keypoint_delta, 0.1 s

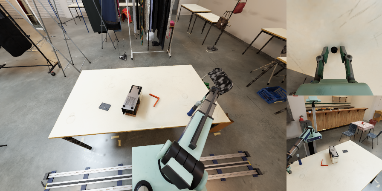R 648 876 576, 0 100 0, -66 0 75, 36. Base. Camera 1658, 0 78 63, 100 0 0

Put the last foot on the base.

R500504500500500500500500500
